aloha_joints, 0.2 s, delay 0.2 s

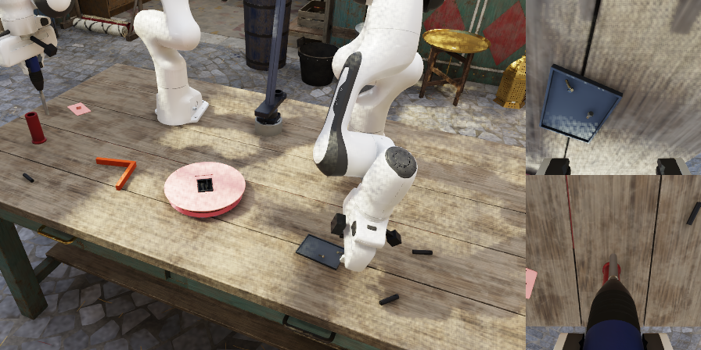R joints -8 -18 -27 142 -8 54 -119, 416 -613 1050, 0 2 -100, 100 1 0, 37. L joints -14 20 3 132 26 36 -105, 559 428 850, -3 -29 -96, 95 30 -12, 57. Camera 1332 540 1603, -74 -31 -59, -40 92 2
[-0.243, 0.345, 0.055, 2.303, 0.460, 0.625, -1.826, 0.71, -0.148, -0.311, -0.464, 2.487, -0.142, 0.949, -2.080, 0.47]

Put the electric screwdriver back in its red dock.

[-0.272, 0.426, 0.008, 2.192, 0.208, 0.585, -2.262, 0.71, -0.172, -0.152, -0.584, 2.339, -0.077, 0.936, -2.273, 0.35]
